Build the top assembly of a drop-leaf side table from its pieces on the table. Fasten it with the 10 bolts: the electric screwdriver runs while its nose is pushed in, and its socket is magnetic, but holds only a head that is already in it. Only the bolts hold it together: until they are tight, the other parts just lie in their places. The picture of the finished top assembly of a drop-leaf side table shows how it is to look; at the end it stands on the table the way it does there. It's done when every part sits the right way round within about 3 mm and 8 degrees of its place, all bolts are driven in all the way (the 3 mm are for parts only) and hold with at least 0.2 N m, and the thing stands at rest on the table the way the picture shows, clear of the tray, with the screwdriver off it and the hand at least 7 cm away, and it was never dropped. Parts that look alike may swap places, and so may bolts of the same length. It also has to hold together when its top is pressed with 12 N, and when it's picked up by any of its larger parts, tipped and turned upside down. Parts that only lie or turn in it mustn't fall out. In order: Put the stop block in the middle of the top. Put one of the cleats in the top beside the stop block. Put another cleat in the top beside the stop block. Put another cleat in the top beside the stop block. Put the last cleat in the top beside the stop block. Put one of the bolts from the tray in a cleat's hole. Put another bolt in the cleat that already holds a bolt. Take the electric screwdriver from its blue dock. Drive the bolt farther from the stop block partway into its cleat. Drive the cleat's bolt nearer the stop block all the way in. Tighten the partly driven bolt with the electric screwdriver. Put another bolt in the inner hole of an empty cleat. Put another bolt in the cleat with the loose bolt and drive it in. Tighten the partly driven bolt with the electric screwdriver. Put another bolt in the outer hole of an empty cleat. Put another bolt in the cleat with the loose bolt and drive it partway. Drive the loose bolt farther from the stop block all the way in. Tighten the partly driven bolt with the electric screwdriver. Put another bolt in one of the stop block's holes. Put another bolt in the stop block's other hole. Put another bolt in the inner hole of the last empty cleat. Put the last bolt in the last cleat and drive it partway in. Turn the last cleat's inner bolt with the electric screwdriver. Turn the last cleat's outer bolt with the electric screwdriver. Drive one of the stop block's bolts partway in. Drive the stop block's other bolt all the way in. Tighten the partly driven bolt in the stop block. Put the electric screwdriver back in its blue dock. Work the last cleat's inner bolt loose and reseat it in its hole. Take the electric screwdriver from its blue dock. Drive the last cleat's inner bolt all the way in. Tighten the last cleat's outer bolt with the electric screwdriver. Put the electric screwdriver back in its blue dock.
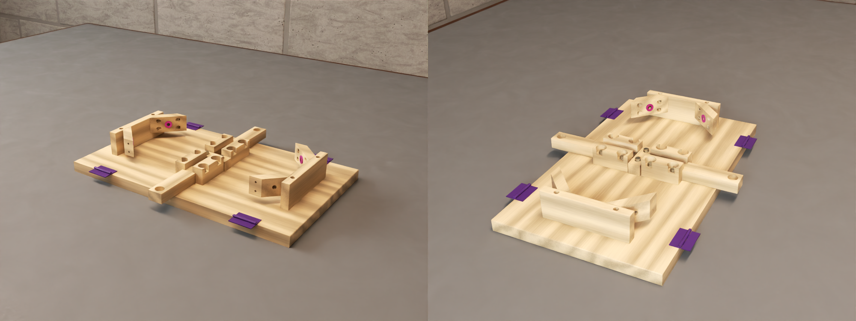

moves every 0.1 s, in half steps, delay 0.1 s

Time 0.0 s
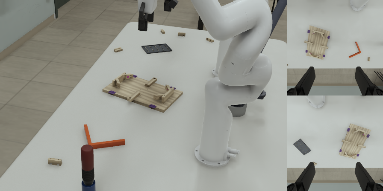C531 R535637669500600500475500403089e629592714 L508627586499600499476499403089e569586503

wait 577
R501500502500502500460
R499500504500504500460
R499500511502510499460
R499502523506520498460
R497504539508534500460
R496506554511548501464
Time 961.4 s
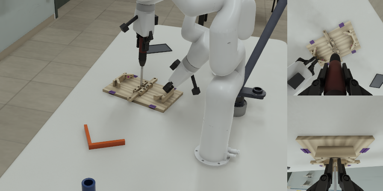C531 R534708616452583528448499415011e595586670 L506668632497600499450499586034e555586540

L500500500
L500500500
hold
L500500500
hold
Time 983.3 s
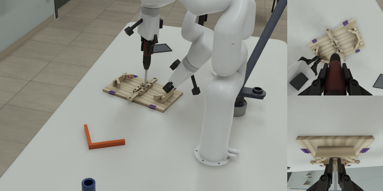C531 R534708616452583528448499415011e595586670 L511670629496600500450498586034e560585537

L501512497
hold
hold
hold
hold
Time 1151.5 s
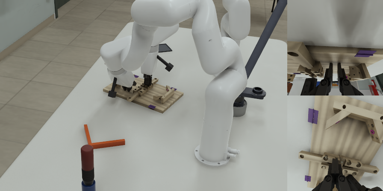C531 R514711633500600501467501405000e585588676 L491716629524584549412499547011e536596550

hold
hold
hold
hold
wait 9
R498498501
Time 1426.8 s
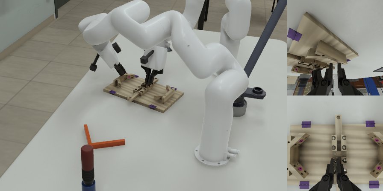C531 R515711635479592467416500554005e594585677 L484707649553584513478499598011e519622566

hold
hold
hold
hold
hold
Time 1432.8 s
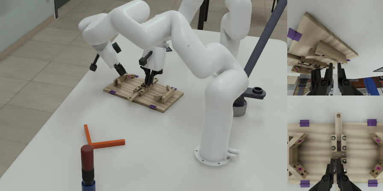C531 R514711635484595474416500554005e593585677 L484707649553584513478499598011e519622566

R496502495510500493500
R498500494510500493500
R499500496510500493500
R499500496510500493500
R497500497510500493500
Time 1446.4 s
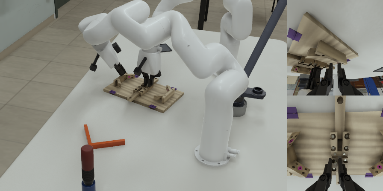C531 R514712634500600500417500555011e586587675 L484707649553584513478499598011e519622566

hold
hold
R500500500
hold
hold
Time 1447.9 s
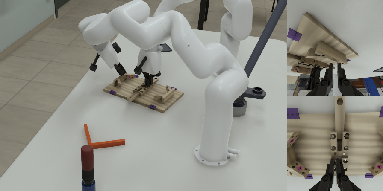C531 R514712634498600497416500555006e587587676 L484707649553584513478499598011e519622566

R500498500495500504500
R500498500495500504500
R500498500495500504500
R500498500
R500498500497500503500
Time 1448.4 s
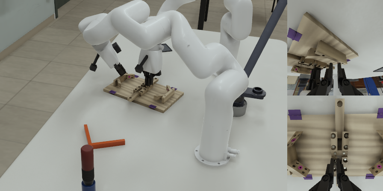C531 R515712635496600493417500555006e589586676 L484707649553584513478499598011e519622566

hold
R500498500498500501500
hold
hold
hold
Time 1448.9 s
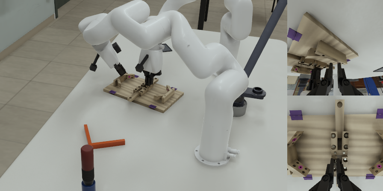C531 R515712635495600492416500555006e590586677 L484707649553584513478499598011e519622566

hold
hold
hold
hold
hold
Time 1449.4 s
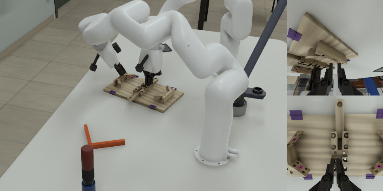C531 R515712635495600492416500555006e590586677 L484707649553584513478499598011e519622566

hold
R500500500498500501500
R500500500497500503500
R500500500495500504500
R500500500493500504500
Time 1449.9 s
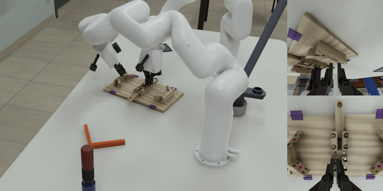C531 R515712635494599490416500555006e590586677 L484707649553584513478499598011e519622566

R500500500493500504500
R500498500493500504500
R500498500493500504500
hold
R500498500497500503500
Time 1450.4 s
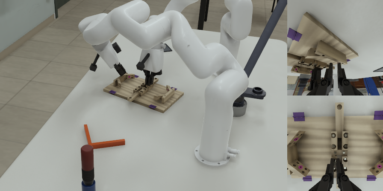C531 R515711635492599486416501555006e591586677 L484707649553584513478499598011e519622566

hold
hold
hold
hold
hold
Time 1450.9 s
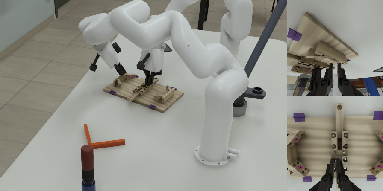C531 R515711635491599486416500555006e592585677 L484707649553584513478499598011e519622566

hold
hold
hold
hold
hold
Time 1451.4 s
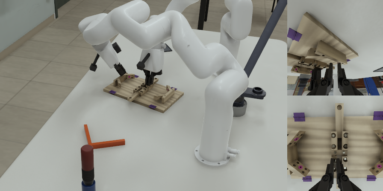C531 R515711635491599485416500555006e592585677 L484707649553584513478499598011e519622566

hold
hold
R500500500495500504500
R500500500493500504500
R500500500491500505500
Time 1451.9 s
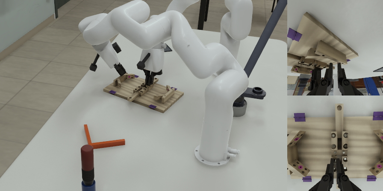C531 R515711635490598483416501555006e592585677 L484707649553584513478499598011e519622566

R500500500491500505500
R500500500492500507500
R500500500494500506500
hold
hold
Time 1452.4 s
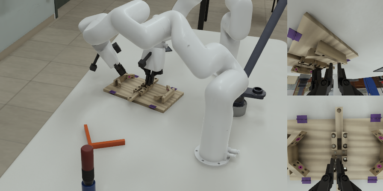C531 R515711635486597479416500555006e593585677 L484707649553584513478499598011e519622566

hold
hold
hold
hold
hold
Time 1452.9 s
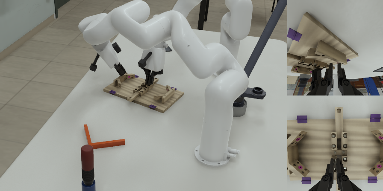C531 R515711635486597479416500555006e593585677 L484707649553584513478499598011e519622566

hold
hold
hold
hold
hold
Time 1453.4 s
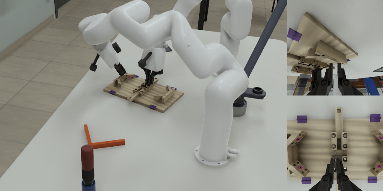C531 R515711635486597479416500555006e593585678 L484707649553584513478499598011e519622566

hold
R499500498
R499500498495500504500
R499498498493500504500
R499498498491500505500
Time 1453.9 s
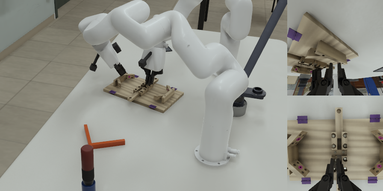C531 R515711635485596476416501555006e594585678 L484707649553584513478499598011e519622566

R499498498491500505500
R499498498491500505500
R499498498
R499498498497500503500
hold
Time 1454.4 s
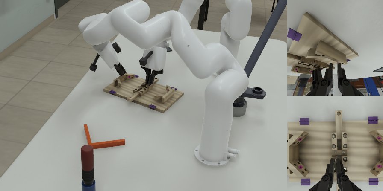C531 R515711636482595473416500555006e594585677 L484707649553584513478499598011e519622566

hold
hold
hold
hold
hold
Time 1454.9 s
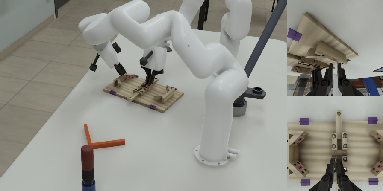C531 R515711636482595472416500555006e594585677 L484707649553584513478499598011e519622566

hold
hold
hold
hold
hold
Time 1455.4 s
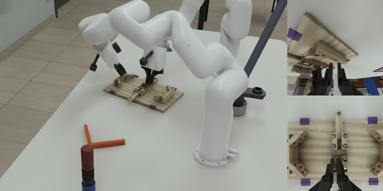C531 R515711636482595472416500555006e594585677 L484707649553584513478499598011e519622566

hold
R499498498496500501500
R499498498495500504500
R499498498493500504500
R499498498491500505500
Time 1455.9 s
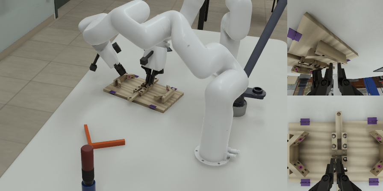C531 R515711636481594470416500555006e594585677 L484707649553584513478499598011e519622566

R499498498491500505500
R499498498493500504500
R499498498495500504500
hold
hold
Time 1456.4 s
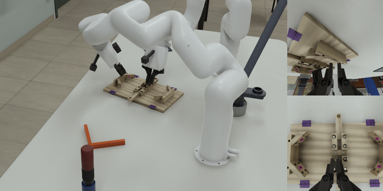C531 R516711636478592466416500555006e595585677 L484707649553584513478499598011e519622566

hold
hold
hold
hold
hold
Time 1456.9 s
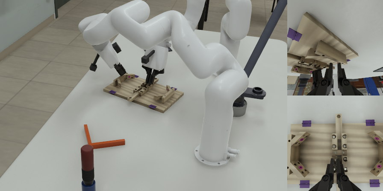C531 R516711636478592466416500555005e595585677 L484707649553584513478499598011e519622566

hold
hold
hold
hold
hold
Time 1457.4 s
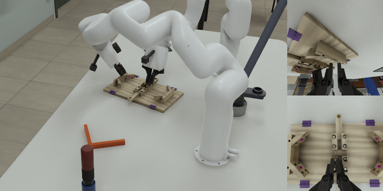C531 R516711636478592466416500555005e595585677 L484707649553584513478499598011e519622566

hold
hold
hold
hold
hold
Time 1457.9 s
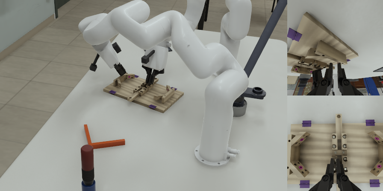C531 R516711636478592466416500555005e595585677 L484707649553584513478499598011e519622566

hold
hold
hold
hold
hold
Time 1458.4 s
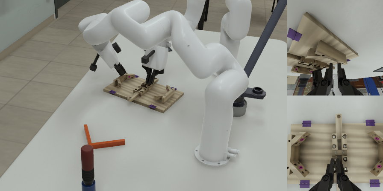C531 R516711636478592466416500555005e595585677 L484707649553584513478499598011e519622566

hold
hold
hold
hold
hold
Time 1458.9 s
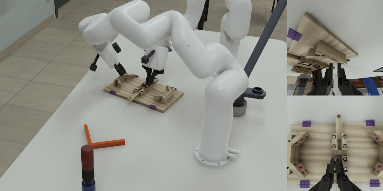C531 R516711636478592466416500555005e595585677 L484707649553584513478499598011e519622566

hold
hold
hold
hold
hold
